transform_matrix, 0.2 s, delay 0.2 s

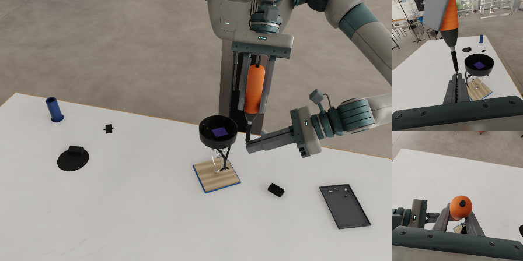R 650 90 1129, 57 0 -82, 0 -100 0, 36. L 636 103 984, 16 -87 -47, -98 -18 0, 2. Base. Camera 1274 125 1626, -71 -19 -68, -26 97 -1
right matrix: 0.824 0.002 0.566 0.650 0.001 -1.000 0.003 0.090 0.566 -0.002 -0.824 1.129; gripper: 0.036
left matrix: 0.087 -0.984 0.158 0.636 -0.462 -0.180 -0.869 0.103 0.883 0.003 -0.470 0.984; gripper: 0.002
base: 0.000 0.000 0.000

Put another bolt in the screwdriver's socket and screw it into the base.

right matrix: 0.824 0.002 0.566 0.649 0.001 -1.000 0.003 0.090 0.566 -0.002 -0.824 1.131; gripper: 0.026
left matrix: 0.077 -0.985 0.155 0.635 -0.431 -0.173 -0.886 0.103 0.899 0.001 -0.438 0.995; gripper: 0.005
